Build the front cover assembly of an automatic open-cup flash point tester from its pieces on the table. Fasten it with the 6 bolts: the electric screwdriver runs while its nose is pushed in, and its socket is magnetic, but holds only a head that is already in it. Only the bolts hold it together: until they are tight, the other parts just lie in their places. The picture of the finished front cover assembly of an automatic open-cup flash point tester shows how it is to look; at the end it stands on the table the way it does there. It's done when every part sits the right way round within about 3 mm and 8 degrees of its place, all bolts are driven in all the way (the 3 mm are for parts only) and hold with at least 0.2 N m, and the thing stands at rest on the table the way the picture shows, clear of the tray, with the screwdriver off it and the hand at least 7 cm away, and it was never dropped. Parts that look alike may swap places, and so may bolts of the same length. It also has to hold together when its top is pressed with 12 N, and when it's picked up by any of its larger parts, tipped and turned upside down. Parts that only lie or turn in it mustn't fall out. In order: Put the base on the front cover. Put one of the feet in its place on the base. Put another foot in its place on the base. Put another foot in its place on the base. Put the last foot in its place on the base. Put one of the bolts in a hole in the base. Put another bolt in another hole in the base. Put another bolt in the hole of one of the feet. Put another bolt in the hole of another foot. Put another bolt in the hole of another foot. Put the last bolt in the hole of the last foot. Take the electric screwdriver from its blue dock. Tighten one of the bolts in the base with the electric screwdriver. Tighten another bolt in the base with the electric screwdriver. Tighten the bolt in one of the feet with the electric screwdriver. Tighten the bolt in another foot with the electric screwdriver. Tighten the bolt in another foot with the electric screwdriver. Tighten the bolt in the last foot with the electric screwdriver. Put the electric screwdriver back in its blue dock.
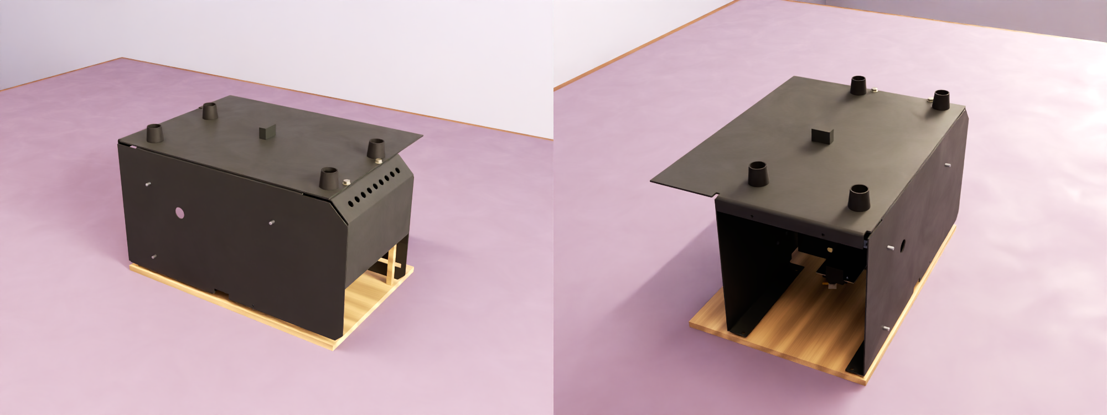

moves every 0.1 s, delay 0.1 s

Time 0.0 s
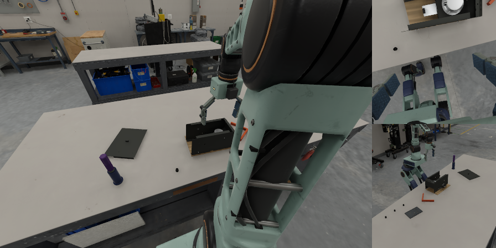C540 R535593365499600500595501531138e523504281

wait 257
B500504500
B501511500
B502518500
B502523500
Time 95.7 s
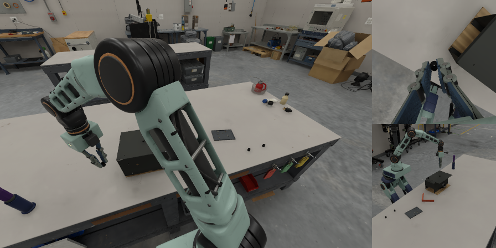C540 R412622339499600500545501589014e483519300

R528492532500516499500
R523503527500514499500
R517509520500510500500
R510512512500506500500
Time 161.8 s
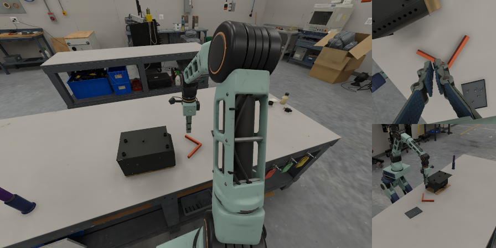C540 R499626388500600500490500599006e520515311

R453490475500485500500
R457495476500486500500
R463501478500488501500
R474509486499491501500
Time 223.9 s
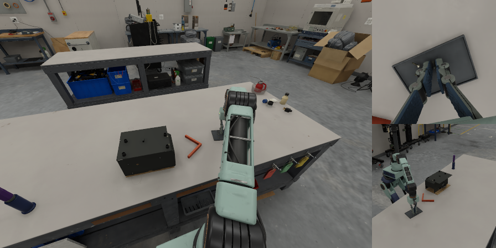C540 R566667426499600500600501490010e544564348

hold
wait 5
R500500500500500500495
R500500500500500500495
hold
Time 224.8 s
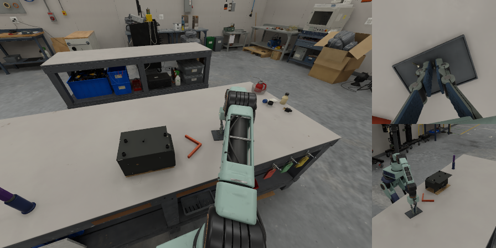C540 R565667425499600500600501490007e544564348

hold
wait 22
R500496500
R499489500500499500500
R493481495500495500500
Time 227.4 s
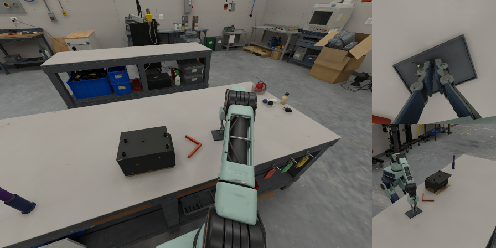C540 R565666425499600500600501491006e544563347

R482476488500488500500
R471474482500481500500
R462475478500476500500
R458476476500474500500
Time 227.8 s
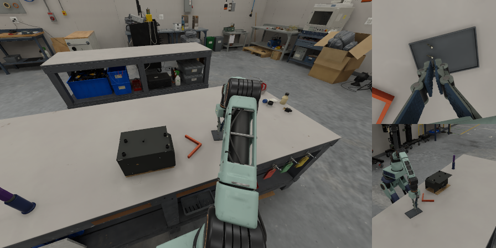C540 R554655418500600501599500517006e539547341

R457477477499473500500
R458477478499472500500
R459477478499472500500
R459476476499473501500
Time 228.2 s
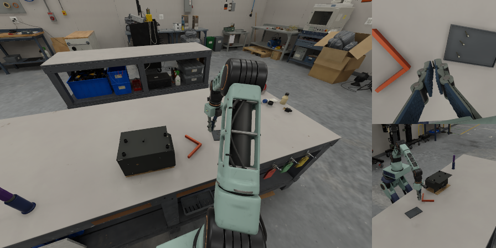C540 R538646410500600501586500551006e534536334

R457477472499473501500
R456478471499473500500
R455480473499473500500
R454480475499473500500
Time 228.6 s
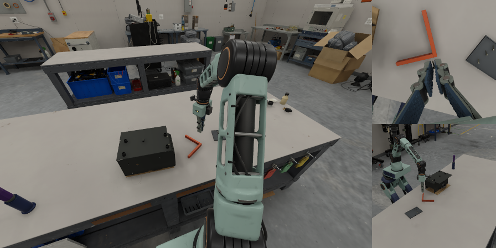C540 R519636399500600500558500581006e528524323

R456479476499473500500
R457478476499473500500
R458478476499473500500
R457481476499472501500
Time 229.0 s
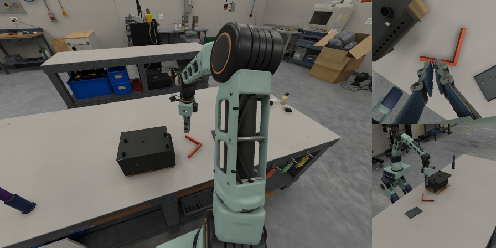C540 R497626387500600500515500599006e522516312

R458487477499473501500
R459494479499474500500
R460499479499474500500
R468507482500479501500
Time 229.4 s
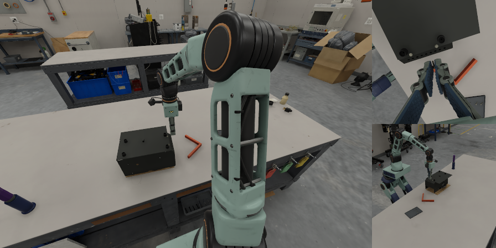C540 R479622378501600499475501597006e518514309

R480515488500486501500
R490518494499493500500
R496515498
R499508500
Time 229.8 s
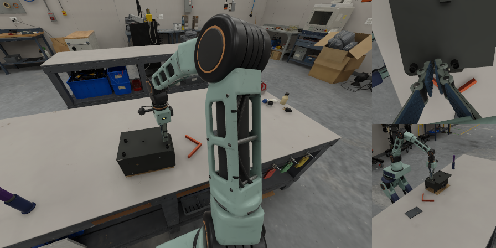C540 R473628374501600499461501592006e517515311

R501503500
hold
hold
hold
hold
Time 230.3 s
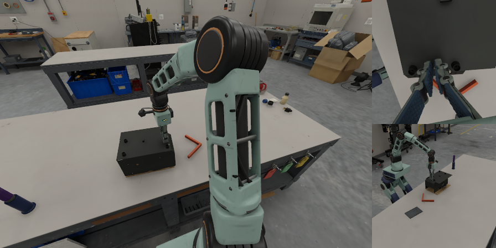C540 R473629374500600499462501592006e516516312

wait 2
R500501500
hold
R501502499
R501503499
R501503500
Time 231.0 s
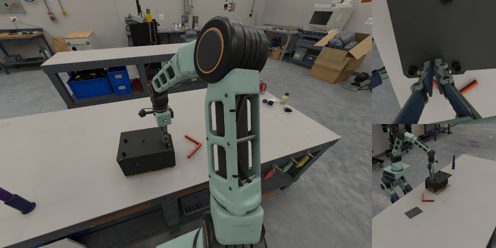C540 R473630374500600499462501592006e516516312

R501503500
R500500500
hold
hold
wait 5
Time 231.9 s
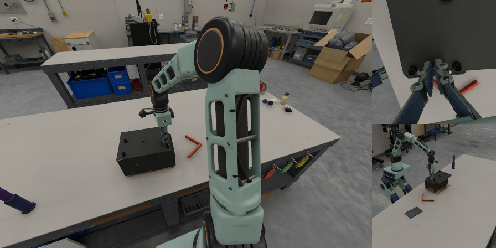C540 R473630374500600499462501592006e516516312

R500500500500500500508
R501500500
hold
hold
hold
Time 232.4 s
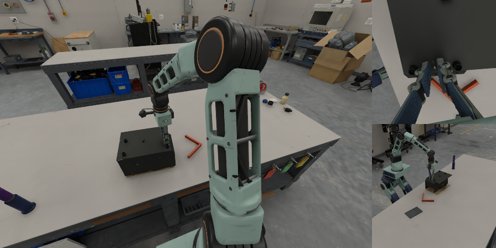C540 R473630374500600499462501592014e517516312

hold
hold
hold
hold
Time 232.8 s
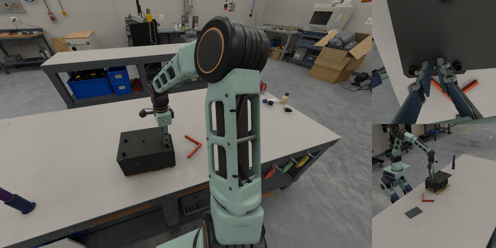C540 R473630374500600499462501592014e517516312

hold
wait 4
R499498499500499503500
R497494499498498506500
R498492499494497512500
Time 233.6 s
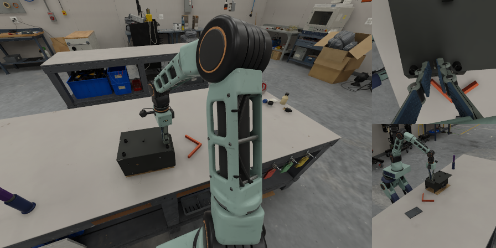C540 R473629374496600498460500592014e518516312

R499493500491497518500
R502495501489499523500
R503496502488500525500
R504497503488500526500
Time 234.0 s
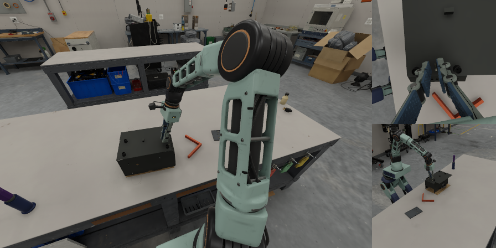C540 R473627374470594485458501591014e528518315

R505497502488500526500
R506498502488500527500
R505501502488500526500
R505503502487500527500
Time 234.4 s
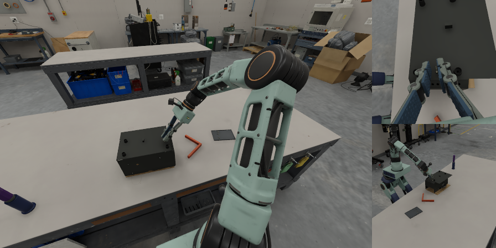C540 R475626375434569469458500591014e551533326

R504504501487500526500
R504505501488501525500
R503506501489500525500
R503506501490500522500
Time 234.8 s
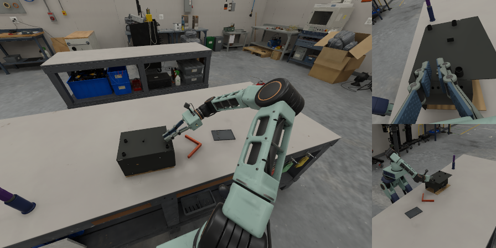C540 R477628375414533460458499591014e566557335

R502505501491500518500
R502503501493500513500
R501502500496500508500
R500501500498500505500
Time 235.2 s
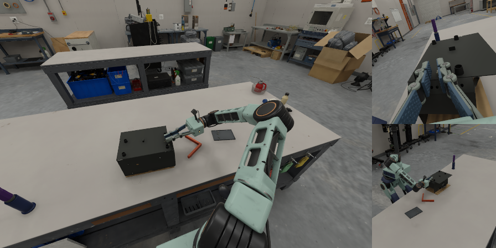C540 R478629376410511458458500591014e570570338

hold
hold
hold
hold
hold
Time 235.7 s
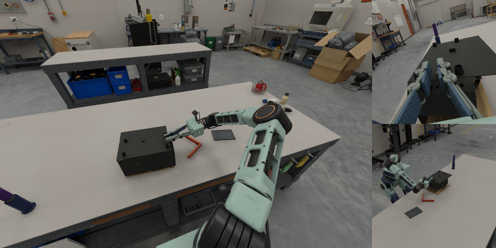C540 R478630376410508458458499591014e570573339

R500501500
R500503500
R500504500
R500503500
R500503499
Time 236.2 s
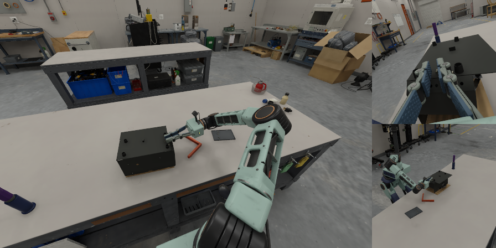C540 R478631376410508458458499591014e570574339

R501504499
R501504500
R500503501
R499503500
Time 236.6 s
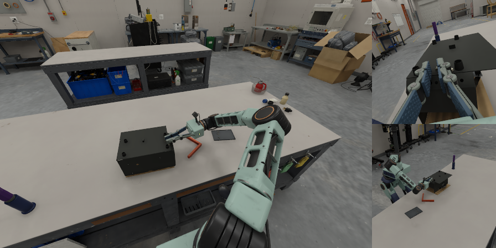C540 R478632376410508458458499591014e570575339

R500500500
hold
hold
hold
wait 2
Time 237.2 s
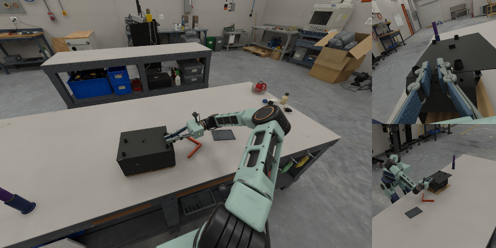C540 R478632376410508458458499591014e570575339

hold
hold
R499500500
R498500501
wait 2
R500500500500500500485
hold
